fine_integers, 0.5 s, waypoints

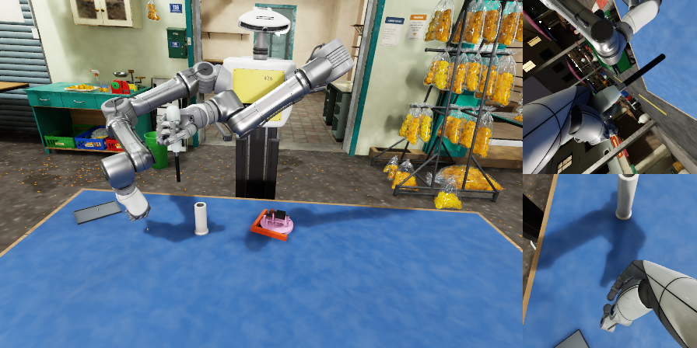R 549 -410 63, -53 -54 -65, 18 68 -71, 0, tips 18 38 122, 19 63 124, 7 47 80, -11 43 71. L 731 -199 390, 99 -9 -11, 10 99 13, 0, tips 19 -52 133, 17 -65 134, 7 -41 78, -10 -38 74. Base. Camera 1391 39 628, -90 -1 -43, -3 100 5
54887,-41046,6292,-5300,-24553,9756,39,1764,3835,12235,1893,6317,12397,686,4672,7992,-1069,4308,7121,73081,-19929,38957,1822,16750,308,0,1882,-5162,13281,1703,-6542,13388,672,-4122,7850,-978,-3794,7432,0,0,0

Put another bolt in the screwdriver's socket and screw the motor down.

54101,-41685,6429,-10114,-23073,10869,0,1749,3902,12230,1872,6225,12349,674,4683,7981,-1072,4352,7074,73774,-23124,39366,1802,16744,327,139,1877,-5323,13168,1708,-6391,13338,656,-4302,7536,-1024,-4214,6891,-1,-5,0
